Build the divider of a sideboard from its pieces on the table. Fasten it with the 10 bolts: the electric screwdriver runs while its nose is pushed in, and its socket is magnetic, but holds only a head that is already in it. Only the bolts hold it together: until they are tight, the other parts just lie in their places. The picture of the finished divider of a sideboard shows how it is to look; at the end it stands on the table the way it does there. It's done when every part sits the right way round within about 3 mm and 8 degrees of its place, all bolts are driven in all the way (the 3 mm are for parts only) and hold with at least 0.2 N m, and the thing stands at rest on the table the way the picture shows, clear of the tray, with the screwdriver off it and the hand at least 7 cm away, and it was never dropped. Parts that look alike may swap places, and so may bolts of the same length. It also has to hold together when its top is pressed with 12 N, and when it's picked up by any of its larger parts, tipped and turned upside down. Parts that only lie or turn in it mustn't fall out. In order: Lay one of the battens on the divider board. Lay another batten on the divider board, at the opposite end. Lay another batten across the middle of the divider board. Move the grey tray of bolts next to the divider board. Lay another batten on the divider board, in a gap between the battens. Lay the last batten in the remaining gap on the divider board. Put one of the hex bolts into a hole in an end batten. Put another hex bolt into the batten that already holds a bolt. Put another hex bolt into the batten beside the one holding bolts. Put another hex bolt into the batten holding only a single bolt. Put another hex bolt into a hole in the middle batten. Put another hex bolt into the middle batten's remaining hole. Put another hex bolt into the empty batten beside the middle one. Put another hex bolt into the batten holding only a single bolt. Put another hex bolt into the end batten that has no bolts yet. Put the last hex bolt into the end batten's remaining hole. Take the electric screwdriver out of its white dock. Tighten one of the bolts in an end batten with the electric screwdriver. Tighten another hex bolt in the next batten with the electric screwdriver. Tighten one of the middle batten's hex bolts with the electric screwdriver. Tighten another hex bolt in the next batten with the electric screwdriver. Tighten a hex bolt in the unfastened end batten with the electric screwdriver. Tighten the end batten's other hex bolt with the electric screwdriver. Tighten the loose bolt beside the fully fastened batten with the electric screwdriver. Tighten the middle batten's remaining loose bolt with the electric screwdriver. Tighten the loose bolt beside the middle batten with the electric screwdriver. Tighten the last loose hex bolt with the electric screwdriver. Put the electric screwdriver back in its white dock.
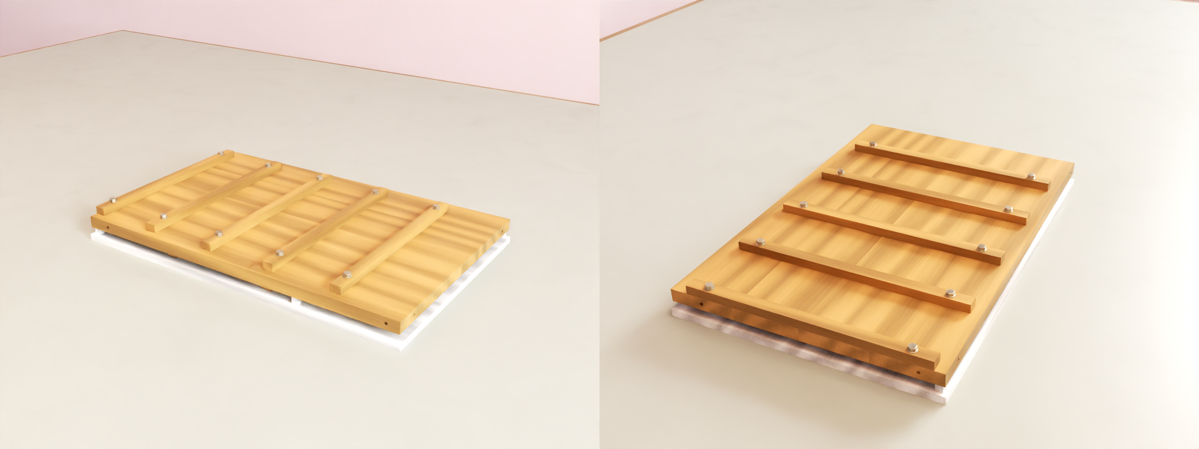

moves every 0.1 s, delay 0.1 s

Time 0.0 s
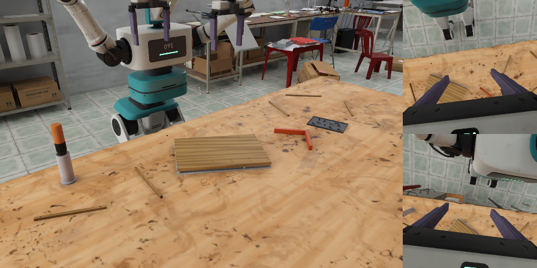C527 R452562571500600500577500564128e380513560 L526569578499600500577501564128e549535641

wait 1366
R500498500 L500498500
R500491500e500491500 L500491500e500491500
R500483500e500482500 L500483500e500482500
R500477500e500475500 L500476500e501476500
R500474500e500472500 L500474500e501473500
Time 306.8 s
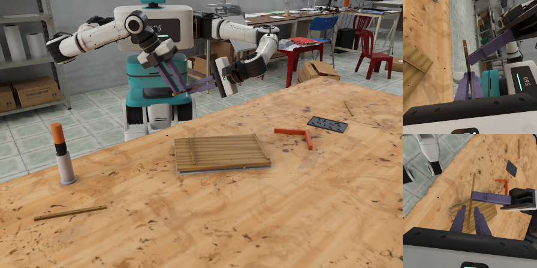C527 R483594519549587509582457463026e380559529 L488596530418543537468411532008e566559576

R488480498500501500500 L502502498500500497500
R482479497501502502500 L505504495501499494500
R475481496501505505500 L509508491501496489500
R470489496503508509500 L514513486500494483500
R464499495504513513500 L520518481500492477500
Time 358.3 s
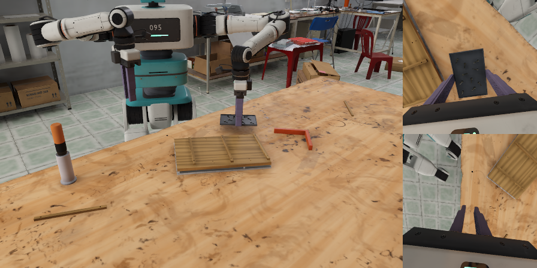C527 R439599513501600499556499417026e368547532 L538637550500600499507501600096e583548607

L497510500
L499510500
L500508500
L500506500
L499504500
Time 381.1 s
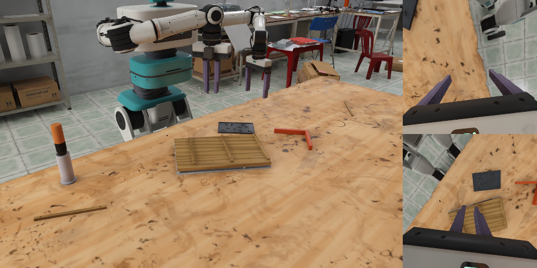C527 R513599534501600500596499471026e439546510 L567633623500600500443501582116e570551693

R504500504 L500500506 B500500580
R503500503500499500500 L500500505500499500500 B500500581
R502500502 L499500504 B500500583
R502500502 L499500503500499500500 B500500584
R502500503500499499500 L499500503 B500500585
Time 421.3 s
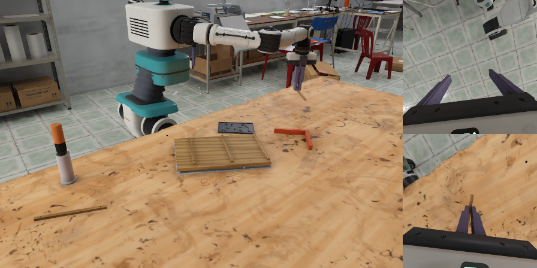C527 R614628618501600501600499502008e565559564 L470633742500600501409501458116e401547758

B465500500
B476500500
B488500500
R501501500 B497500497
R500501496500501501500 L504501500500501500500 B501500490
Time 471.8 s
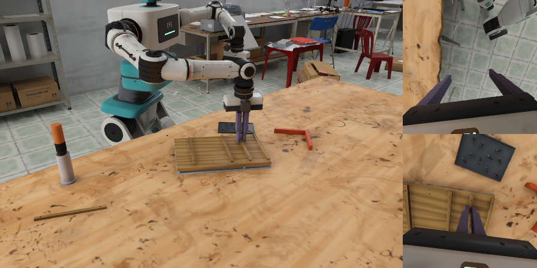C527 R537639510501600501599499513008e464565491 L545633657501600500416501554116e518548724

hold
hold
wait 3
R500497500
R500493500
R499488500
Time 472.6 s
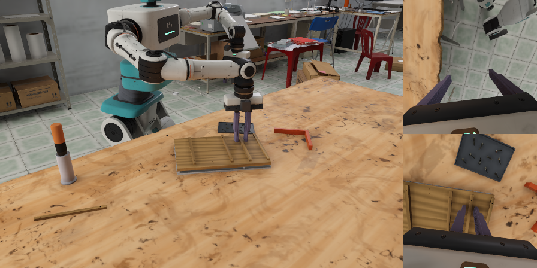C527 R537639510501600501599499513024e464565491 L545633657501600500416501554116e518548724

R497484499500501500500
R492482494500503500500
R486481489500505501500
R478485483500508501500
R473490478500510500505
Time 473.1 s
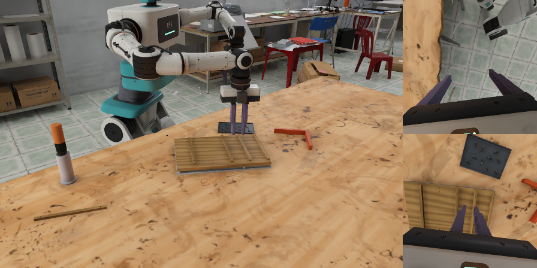C527 R533630507501600500600499508024e461562489 L545633657501600500416501554116e518548724

R467494474500512500500
R463497471501513501500
R461499469501514501497e459494488
R461500469500514500500
R461500471500514500500
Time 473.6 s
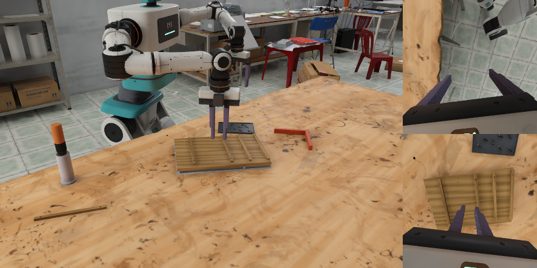C527 R516627493501600501599499486029e441559481 L545633657501600500416501554116e518548725

R461501472500514501508
R462501471500514501500
R462501470500514501500
R461501470500514501500
R461502471500514500500
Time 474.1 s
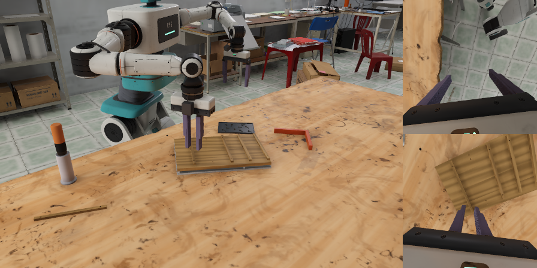C527 R493628475501600500591499458027e419557479 L545633657501600500416501554116e518548725

R461503471500514500500
R461503471500514501500
R461503470499514501500
R461504469499514500500
R461504470500514500500
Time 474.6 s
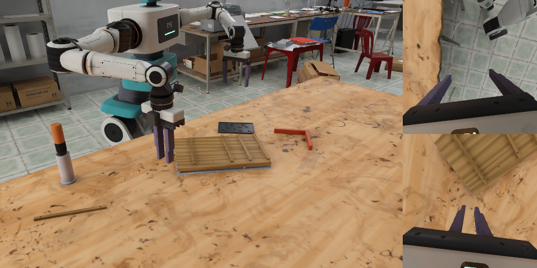C527 R471629458501600500576499435027e402554481 L545633657501600500416501554116e518548725

R462504470500514500500
R461504470500514501500
R461503471500514501500
R461504471499514500500e486500506
R460504470499514500500
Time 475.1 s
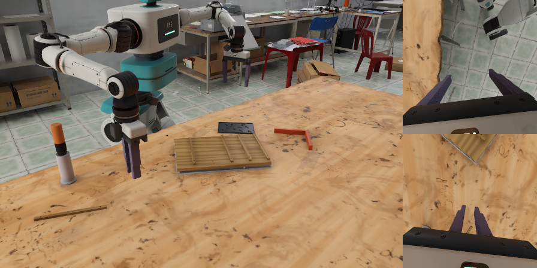C527 R450631442501600500556500417027e391551485 L545633657501600500416501554116e518548725

R461504470500514500500
R462505470500513500500
R466506472499512500500
R471507476499511501500
R478508482499508501500
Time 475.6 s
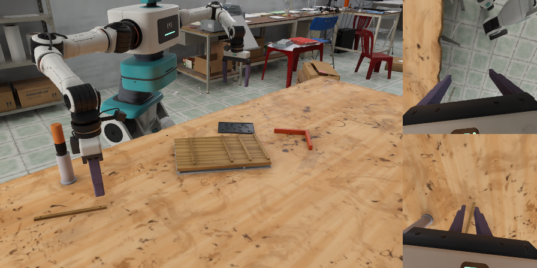C527 R430634426501600500534500406027e388551487 L545633657501600500416501554116e518548725

R484507488499505501500
R491506494500503500500
R496505497
hold
hold
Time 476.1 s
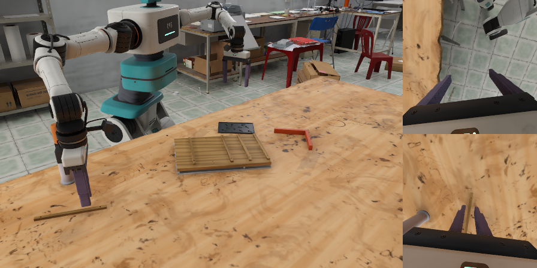C527 R424637421501600500527500404027e390552486 L545633657501600500416501554116e518548725

hold
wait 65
R500502500
R500505500
R500509500
R501512500
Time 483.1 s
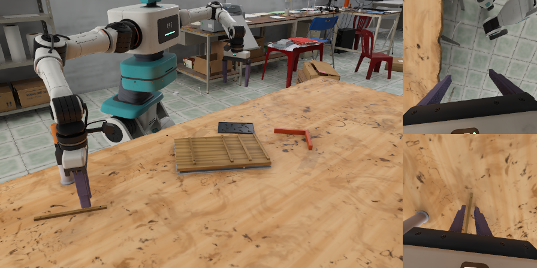C527 R424639421501600500527500404027e390552486 L545633657501600500416501554116e518548725

R502513500
R501512500
R501509500
R500506500
hold
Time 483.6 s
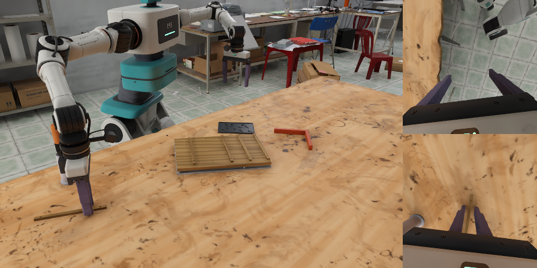C527 R424645421501600500527500404027e392553485 L545633657501600500416501554116e518548725

R500501500
R500500500500500500473
hold
hold
hold
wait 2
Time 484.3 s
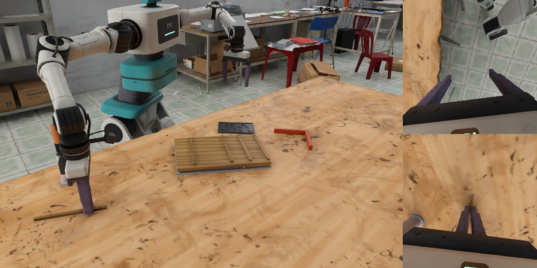C527 R424645421501600500527500404009e393553485 L545633657501600500416501554116e518548725

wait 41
R500499500
R500496500
R500492500
R500486501500501500500
R503482503500503500500
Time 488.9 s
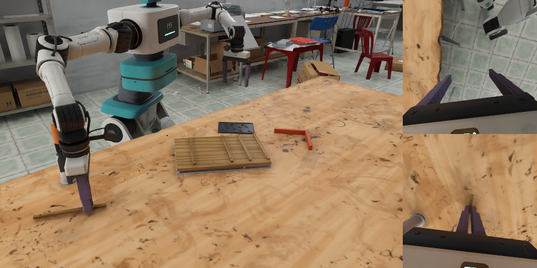C527 R424643421501600500527500404008e392553485 L545633657501600500416501554116e518548725

R510479507500506500500
R518479511500509500500
R525482516500514500500
R532487522501518500500e499502500
R537491526501521500500
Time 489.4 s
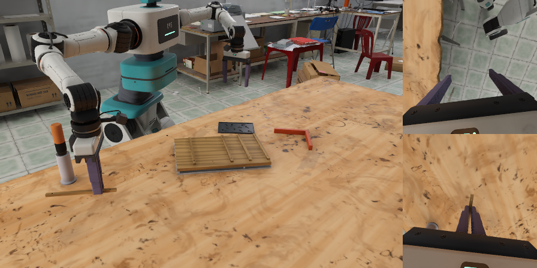C527 R433632427501600499509499400008e389551487 L545633657501600500416501554116e518548725

R541494529500523500500
R542496531501525500500
R543496532501525500500
R542497531501525500500
R542498531500525500500
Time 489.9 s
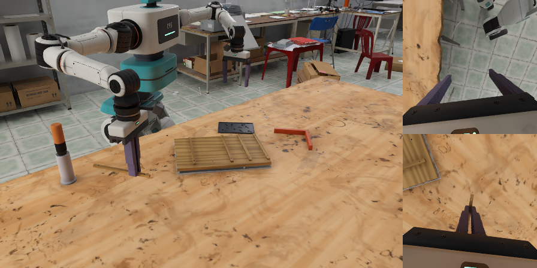C527 R455629444500600499465499406008e392552485 L545633657501600500416501554116e518548725

R543499531500525500500
R543500531500525500500
R543500531501525500500e528504492
R543501531501525499500
R542501531500524499500
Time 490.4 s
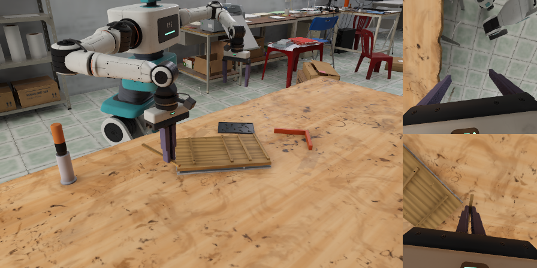C527 R478629461499600499427499432008e405555481 L545633657501600500416501554116e518548724

R542501531500524500500e534505495
R543501529500525500500 Le499501501
R541503527500524500500e538504498
R535505526500521500500
R529506522500517499500
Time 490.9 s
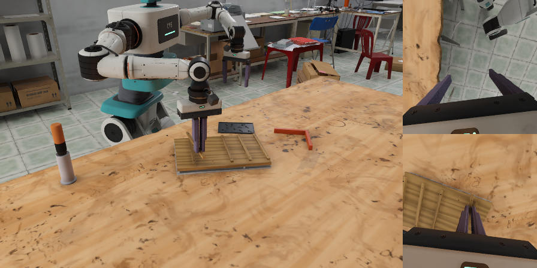C527 R501630478499600499404499471008e425559479 L545633657501600500416501554116e518548724

R520512516500512499500
R514513509501507499500
R506513504501504500500
R501511501
R500509500
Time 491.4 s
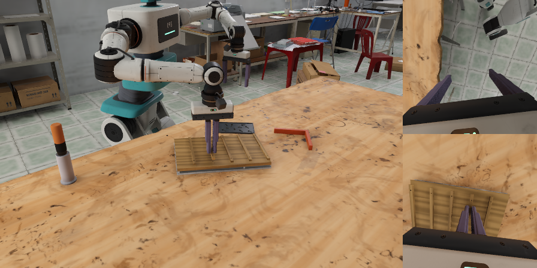C527 R509636484499600500401499487008e435561480 L545633657501600500416501554116e518547724

R500506500
hold
hold
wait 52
R500500500499500500500
R500501500
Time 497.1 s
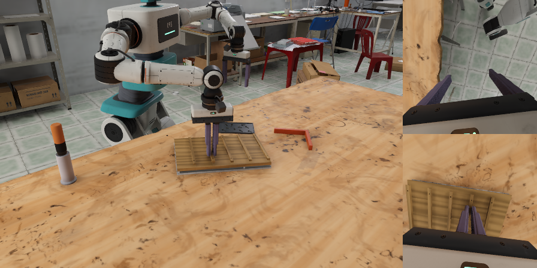C527 R509638484500600500401500487008e435562480 L545633657501600500416501554116e518547724

R500502500
R500503500
R500503500
R500502500
hold
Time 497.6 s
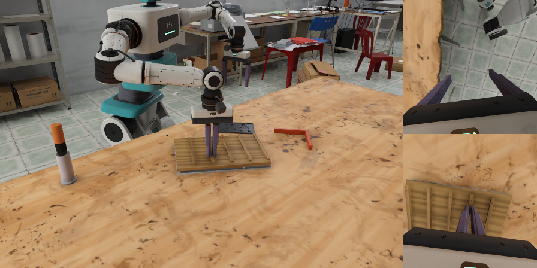C527 R509639484500600499401500487008e435562480 L545633657501600500416501554116e518547724

R500501500
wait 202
R500500499500500500516
hold
hold
hold
hold
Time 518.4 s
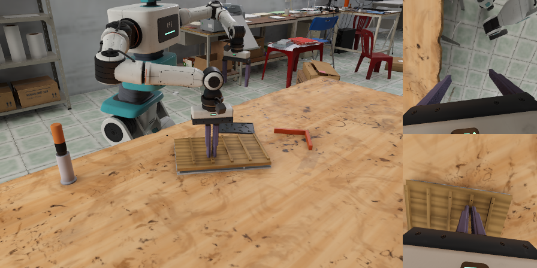C527 R509639484500600499401499487018e435562480 L545633657501600500416501554116e518547724

hold
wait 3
R500497501
R500493501
R501487500500499500500
R501483501500497499503
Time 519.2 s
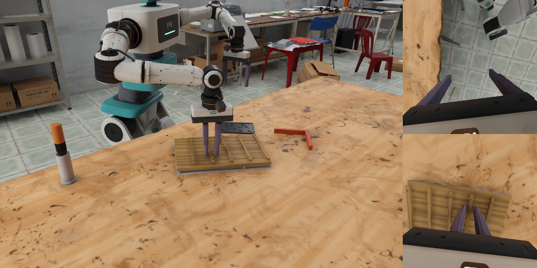C527 R509637484500600499401499487024e435562480 L545633657501600500416501554116e518547724

R501481505499491499500
R501482508498485499497
R502486511497478498500
R503491515496471497492
R505495517494465497500
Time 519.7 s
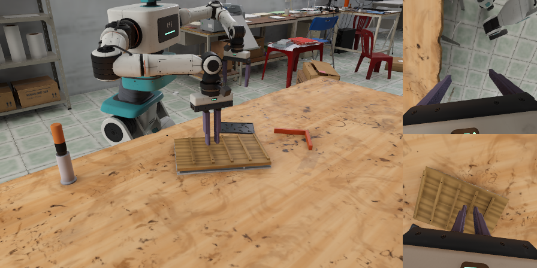C527 R509629487503600497406501465021e433559479 L545633657501600500416501554116e518547724

R506498519493462497500e500496500
R506500520493462498500 Le500502501
R506500520493462498500
R506500520492461499500
R505499520490461499496
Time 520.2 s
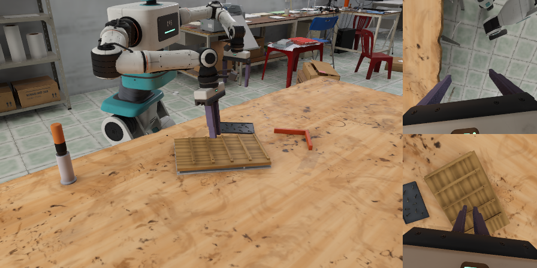C527 R513628498514598488457495410019e434558479 L545633657501600500416501554116e518548724

R506500520490462500500
R506501520489463501495
R506502520488463501505
R506501521488463501500
R505501521487463502500e512498502
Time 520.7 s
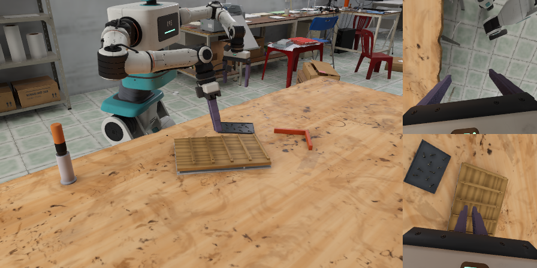C527 R516628509524595481527474407014e437559480 L545633657501600500416501554116e518548724

R505501520486463503500
R505501520485463504500
R505501520484464504503
R506502520484465504500
R506502520483465505500e521496506
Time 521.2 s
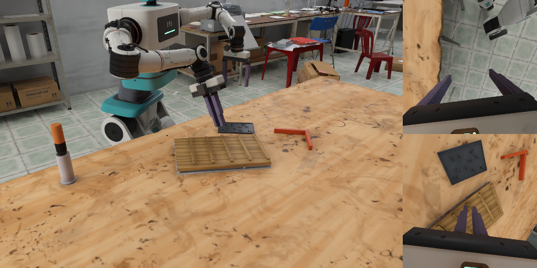C527 R519628521534590475579458456014e445559482 L545633657501600500416501554116e518548725

R505503520482465506500
R505503520481466507496
R505503520481467507500
R505503520480467507500
R505504520480468508506
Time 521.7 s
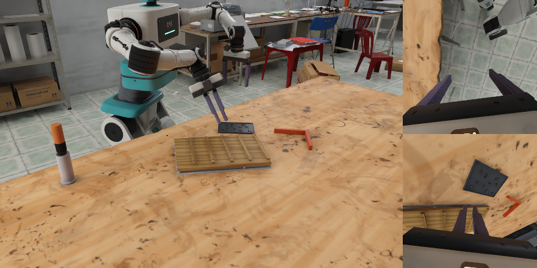C527 R522630532543585468589465529017e459557487 L545633657501600500416501554116e518548725

R505505519480469508500e529492518
R504507516482473507500
R502509514485478506500
R501512510488484505500
R501514507492489503500
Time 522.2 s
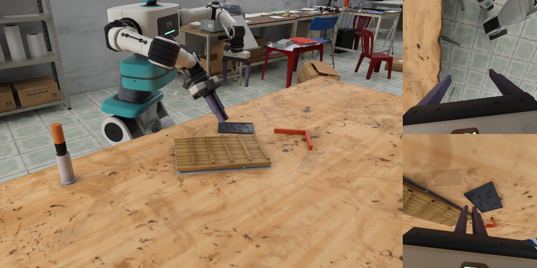C527 R524634541550579464565494576013e473555496 L545633657501600500416501554116e518549725

R501514504497495502500
R500512501499498501500
R500509500
R500505501
R500502500
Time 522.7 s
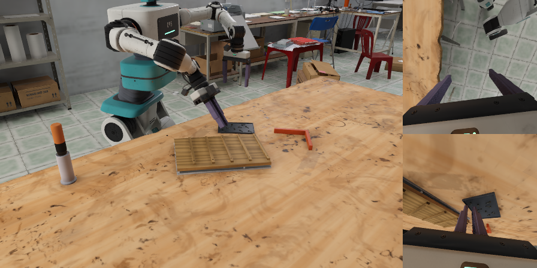C527 R524640543551578463559500581013e476558500 L545633657501600500416501554116e518549725

R500501500
hold
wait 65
R500501500
R500503500
R499505500
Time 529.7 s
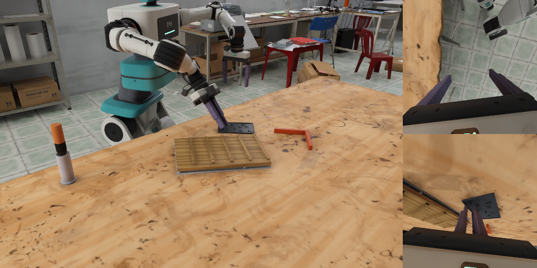C527 R524640543551578463559500581013e476558500 L545633657501600500416501554116e518549725

R499506500501500500500
R500505500
R501504499
R500502500
hold
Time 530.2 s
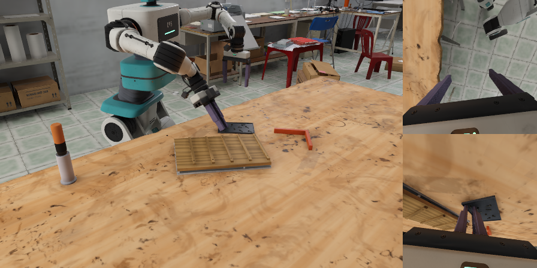C527 R524643543551578464559499581013e476560500 L545633657501600500416501554116e518549725

R500500500500500500487
hold
hold
hold
hold
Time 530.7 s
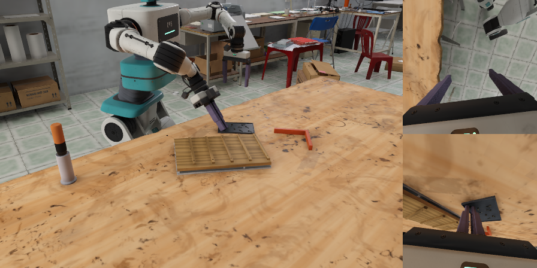C527 R524643543551578464559499581006e476560500 L545633657501600500416501554116e518549725

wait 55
R500499500
R500497500
R500492500
R500486500
R502482497502502499500
R504479493505505497500
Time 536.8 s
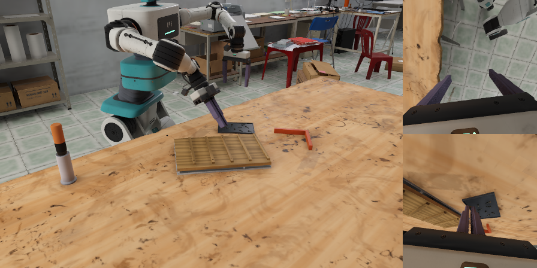C527 R524639543551578464559499581006e476558499 L545633657501600500416501554116e518549725

R506480487509510494500
R508482482513514492500
R511486476518518489500
R513489472522522487500
R515492469524525487500
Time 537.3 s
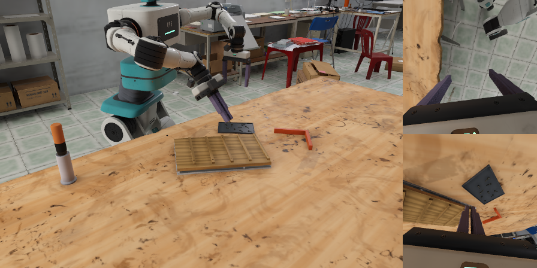C527 R529629533554579471575471560006e463554490 L545633657501600500416501554116e518549725

R516494469525525488500
R516496470526525489500
R515497470526525489500
R515498470526525490500
R515499470527525491500
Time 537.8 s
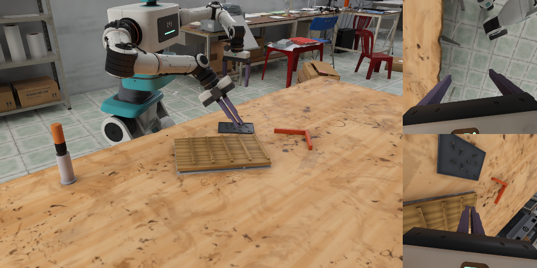C527 R538626516559579482580440498006e443558481 L545633657501600500416501554116e518549725

R516499469527525492500
R516499470527524492500e486500498
R515499470527524493500
R514500470528525495500
R514501469528525496500
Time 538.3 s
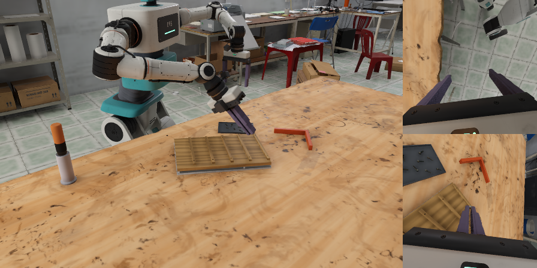C527 R546626499563577495556450434006e434559479 L545633657501600500416501554116e518548725

R516501470528524497500
R514503473526522498500
R512505476523519498500
R509508481518515499500
R507510486513511499500
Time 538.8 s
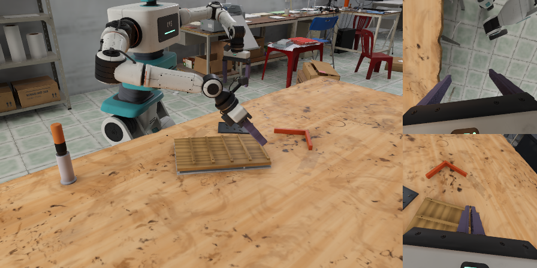C527 R553628484566575506519490402006e435562480 L545633657501600500416501554116e518548725

R504512492508507499500
R502511497
R500510500501501500500
R500507500
R500504500
